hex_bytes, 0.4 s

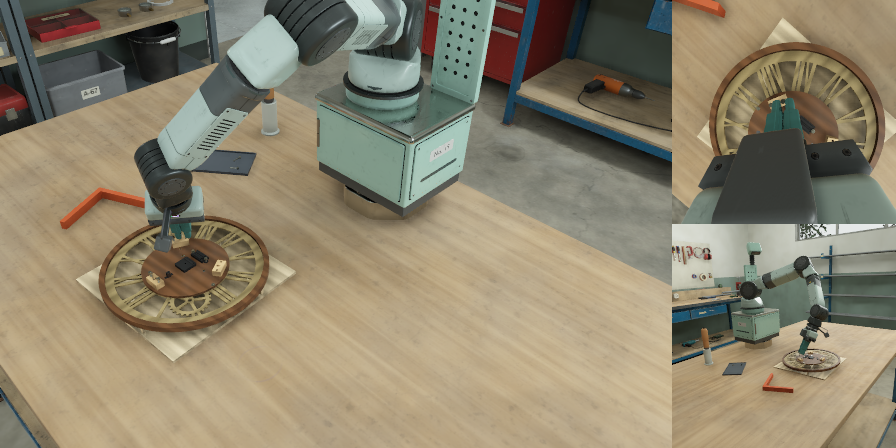R -275 716 893, -8 90 44, 99 0 16, 6. Camera 791, 1 62 79, 100 -2 0

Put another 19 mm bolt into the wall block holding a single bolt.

7F280283A800800800FFF
